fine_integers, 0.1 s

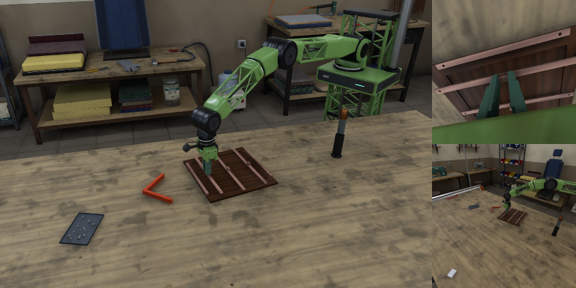R 1173 0 26, 0 0 -100, -35 -94 0, 17. Base. Camera 2001 908 874, -60 -62 -50, -72 70 -1
117312,-24,2635,30900,-5614,-22,1695,0,0,0

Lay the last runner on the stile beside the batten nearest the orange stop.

117425,-15,2069,30900,-5614,-25,1093,0,0,0
